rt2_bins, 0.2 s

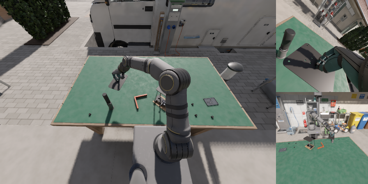R 500 327 254, 0 0 -100, 39 92 0, 1, tips 12 32 105, 20 45 105, 6 45 105. Base. Head 1 55. Camera 12 161 785, 57 1 -82, 2 -100 0

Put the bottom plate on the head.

0 124 109 129 128 128 144 255 128 128 128 128 128 128 128 128 128 128 128 128 128 128
